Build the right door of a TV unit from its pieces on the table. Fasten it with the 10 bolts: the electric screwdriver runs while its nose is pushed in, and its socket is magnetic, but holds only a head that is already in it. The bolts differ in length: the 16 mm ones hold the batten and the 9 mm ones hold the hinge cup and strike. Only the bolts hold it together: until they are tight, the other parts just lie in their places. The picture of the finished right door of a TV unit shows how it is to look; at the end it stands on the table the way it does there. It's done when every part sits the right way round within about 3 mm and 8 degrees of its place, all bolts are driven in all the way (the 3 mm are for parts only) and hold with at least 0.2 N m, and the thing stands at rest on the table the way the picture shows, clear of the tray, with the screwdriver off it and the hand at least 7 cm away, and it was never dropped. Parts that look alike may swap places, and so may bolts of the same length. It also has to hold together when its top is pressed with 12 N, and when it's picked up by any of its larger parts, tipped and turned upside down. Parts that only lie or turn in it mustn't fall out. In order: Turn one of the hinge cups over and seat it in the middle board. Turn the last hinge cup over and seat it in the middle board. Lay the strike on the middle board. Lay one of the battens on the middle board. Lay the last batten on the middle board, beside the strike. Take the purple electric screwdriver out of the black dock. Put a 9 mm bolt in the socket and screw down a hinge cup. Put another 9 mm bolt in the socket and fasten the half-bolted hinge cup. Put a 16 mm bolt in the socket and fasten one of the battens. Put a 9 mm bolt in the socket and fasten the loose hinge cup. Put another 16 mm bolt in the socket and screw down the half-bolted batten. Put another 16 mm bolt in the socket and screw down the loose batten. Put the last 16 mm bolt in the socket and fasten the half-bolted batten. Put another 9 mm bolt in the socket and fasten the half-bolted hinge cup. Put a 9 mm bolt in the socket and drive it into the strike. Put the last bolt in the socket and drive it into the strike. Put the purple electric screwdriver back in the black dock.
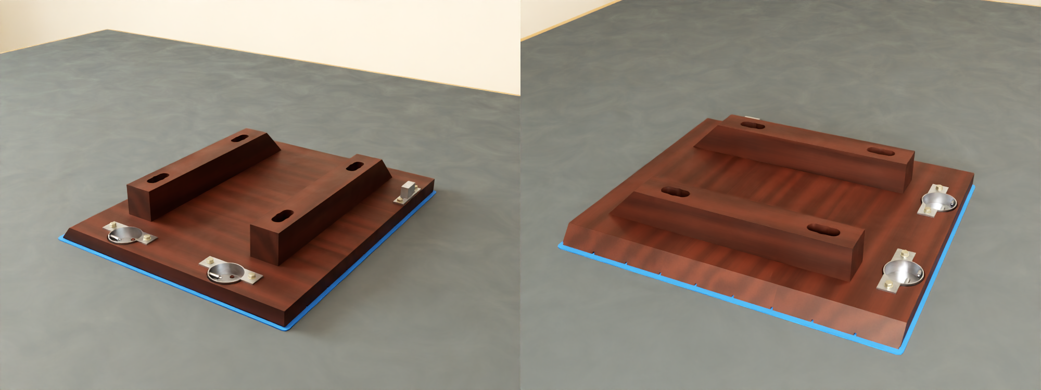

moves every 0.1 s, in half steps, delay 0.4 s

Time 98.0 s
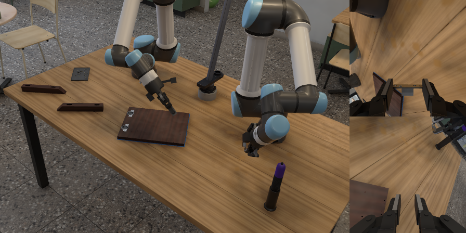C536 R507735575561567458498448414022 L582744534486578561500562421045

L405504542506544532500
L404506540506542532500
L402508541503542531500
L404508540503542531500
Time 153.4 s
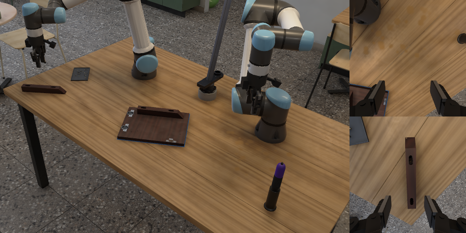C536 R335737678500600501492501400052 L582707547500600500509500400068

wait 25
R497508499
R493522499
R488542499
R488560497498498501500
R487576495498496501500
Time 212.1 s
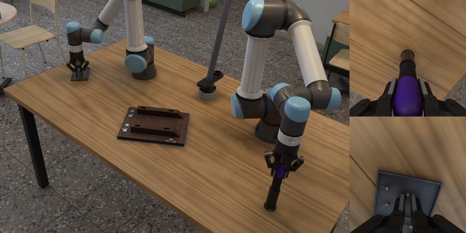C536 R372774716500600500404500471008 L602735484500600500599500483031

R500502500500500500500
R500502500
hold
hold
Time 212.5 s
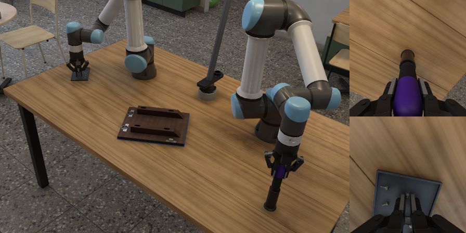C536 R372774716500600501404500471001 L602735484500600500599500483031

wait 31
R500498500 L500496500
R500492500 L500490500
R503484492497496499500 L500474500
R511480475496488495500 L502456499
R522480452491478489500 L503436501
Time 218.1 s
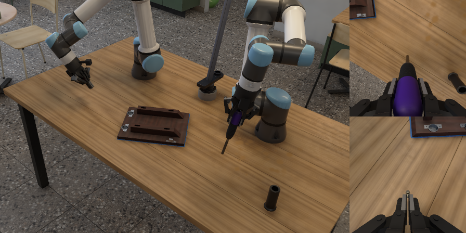C536 R401755655556582490483500401002 L561707525483598503597517484031

L421502573503500512500
L422502571501500513500
L426506569501500511500
L428508568502500510500
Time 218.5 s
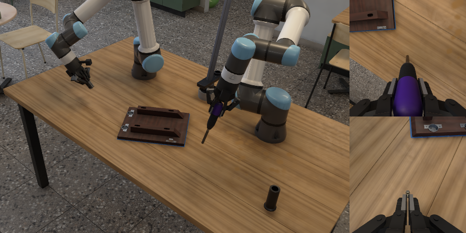C536 R401755655557582490483500401002 L545709541476597504596524484031

L424508570503500512500
L421506573501500513500
L422504575501500513500
L422504575503500512500
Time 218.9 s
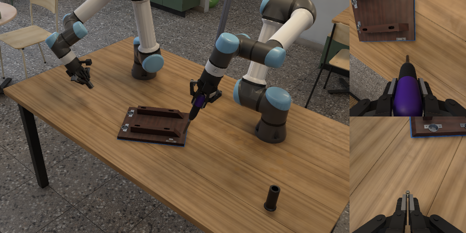C536 R401755655556582490483500401002 L529710557470595505594530484031

L421506573503500512500
L421508573501500513500
L422510571501500513500
L422510571503502512500
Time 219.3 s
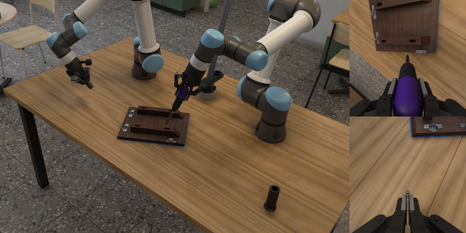C536 R401755655556582490483500401002 L512712573463593506591537485031

L422508571503502512500
L421506573503500512500
L422504575501500513500
L423502577501500513500
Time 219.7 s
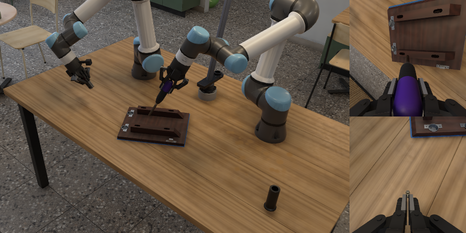C536 R401755655556582490483500401002 L496714589457590507589544485031

L421502573504500514500
L421506572503500512500
L422506571503502512500
L422506571501502513500
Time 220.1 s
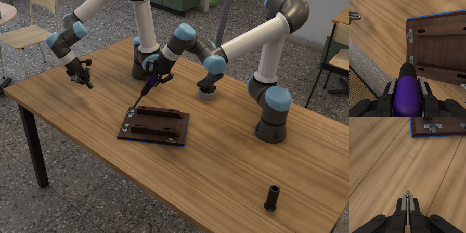C536 R401755655556582490483500401002 L479716606451587508585550486031

L423508566501500513500
L421510567501500513500
L421510567503500512500
L427510566503500512500
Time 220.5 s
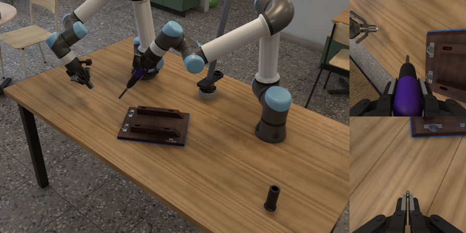C536 R401755655556582490483500401002 L463717622445583509582556486031

L431510565501500513500
L442508555501500513500
L459504536
L476502520
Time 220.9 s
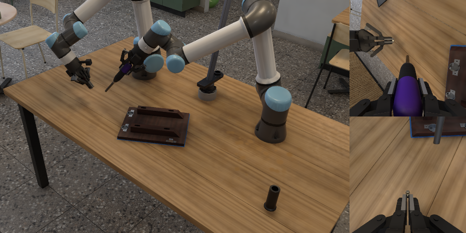C536 R401755655556582490483500401002 L446720637439579510578562487031

L490500507502502504500
hold
L499498498
hold
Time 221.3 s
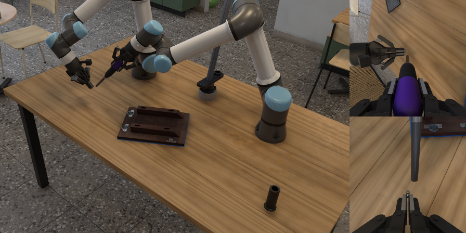C536 R401755655556582490483500401002 L436721647435575511574566488031

hold
hold
L500498500
hold
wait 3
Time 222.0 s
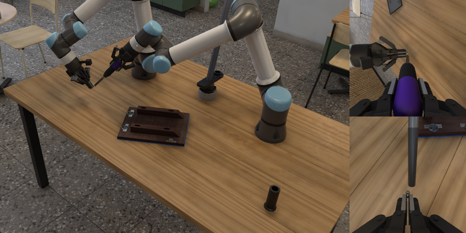C536 R401755655556582490483500401002 L435721648434574512573567488031

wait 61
R501498497
R505494491
R506494489
R504494494
R504494498
hold
R502496499
R503496501
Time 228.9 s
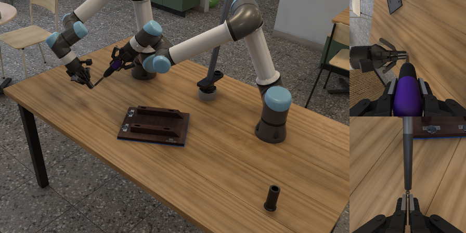C536 R402754654556582490483500401002 L435721648434574512573567488031

R504496500
R504498498
hold
hold
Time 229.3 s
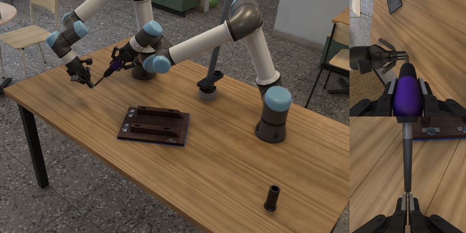C536 R403753654556582490483500401002 L435721648434574512573567488031

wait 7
R504500500
R504502500
hold
R502498499
R502496499
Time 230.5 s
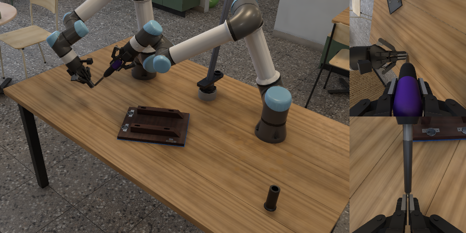C536 R403752654556582490483500401002 L435721648434575511573567488031

R502494499 L498500501491510504500
L498500501468534508500
L498500501450556510500
R503498501 L498500501443564511500
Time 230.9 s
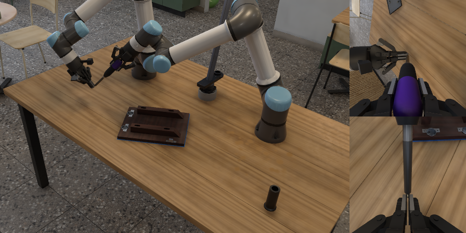C536 R403753654556582490483500401002 L435721648435575512574566487031

L496500502441566511500
L499498503441566511500
L499498503441566511500
L499498503441566511500
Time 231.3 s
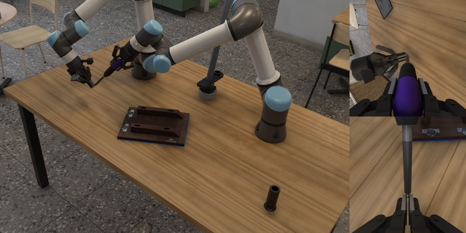C536 R403752654556582490483500401002 L435721648434574511565564458031

L498498501459546508500
L498498501501500502500
L500498500528470498500
L500498500522478499500
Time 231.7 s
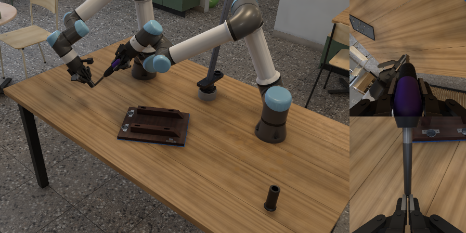C536 R403752654556582490483500401002 L435721648434574511527537411031

hold
L498498501503500501500
hold
hold
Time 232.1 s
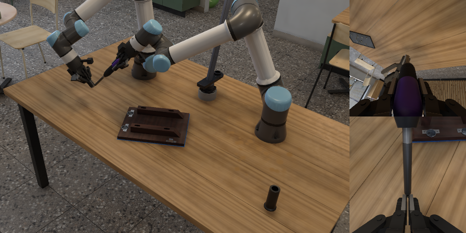C536 R403752654556582490483500401002 L435721648434575511516528405031

hold
hold
hold
hold
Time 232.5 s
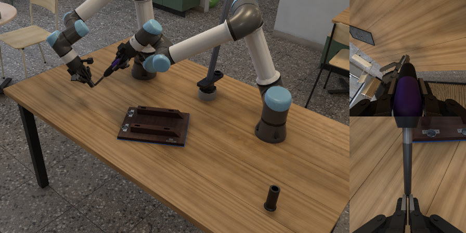C536 R403752654556582490483500401002 L435721648435575511522533408031

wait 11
R497502499
R496506500
R494510501 L500498500
R493510499498500501500
R494508501 L502498499506492499500
R492508506 L502500499516480497500
R494506507 L500500500527468496500
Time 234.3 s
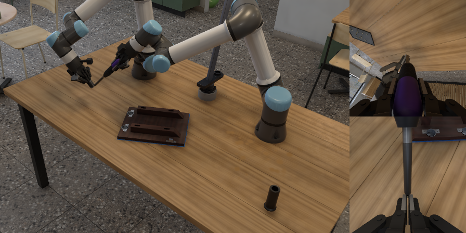C536 R403752654557582490483500401002 L435721648434575511522533408031

L497500499535460495500
R501500502 L498500501537456494500
L500500500539456493500
L502500499540456495500
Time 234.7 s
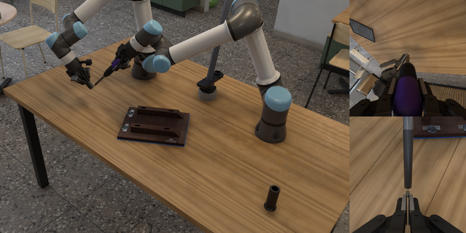C536 R401754654557582490483499401002 L435721648434574511531541414031

L501500497538456496500
L500498500537458494500
L500498500537458494500
L500498500527468496500
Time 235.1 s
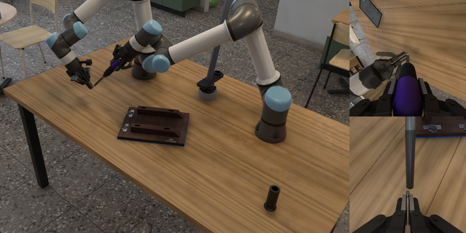C536 R401755655556582490483499401002 L434721648434574511558559444031

L500498500513486499500
hold
hold
hold
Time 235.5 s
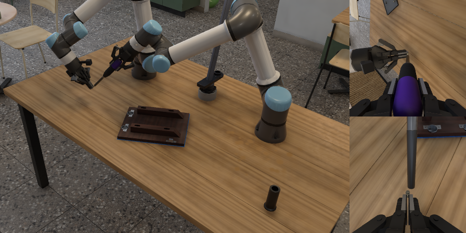C536 R401755655556582490483499401002 L435721648434575510573567483031

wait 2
L500498500501498502500
hold
L500500500500500500500
hold
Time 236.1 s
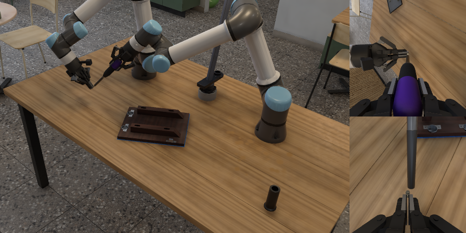C536 R401755655556582490483499401002 L434721648434575510573567487031

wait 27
R499500498502500504500
R499498494502500510500
R499496494501500517500
R500492496502500519500
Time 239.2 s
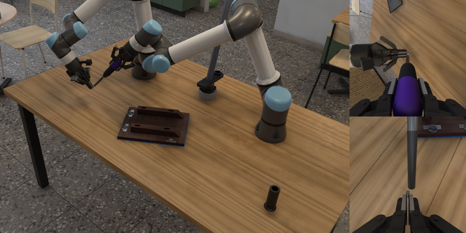C536 R401755655556582490483499401002 L434721648434575510574567488031

R500492496502500514500
R501496497502500508500
R504498500
hold
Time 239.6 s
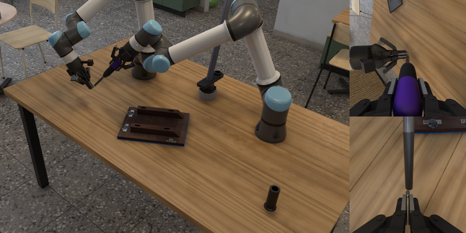C536 R401754654549586491483499401002 L434721648434575510574567488031

R502498499
R502496499
R502496499
R504498500
